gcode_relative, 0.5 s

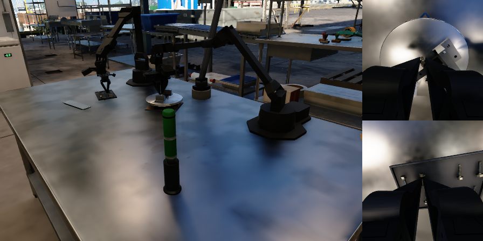R 338 -411 15, 0 0 -100, 36 93 0, 3. L 227 -42 66, -1 2 -100, -98 20 1, 8. Camera 915 945 438, -58 -71 -40, -77 64 -3

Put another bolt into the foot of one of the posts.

T1 G91 G1 X0.0 Y0.0 Z0.0 A0.0 B0.0 C0.0 S0.0
T2 G91 G1 X0.1 Y-0.1 Z-1.7 A0.1 B0.0 C0.0 S23.4
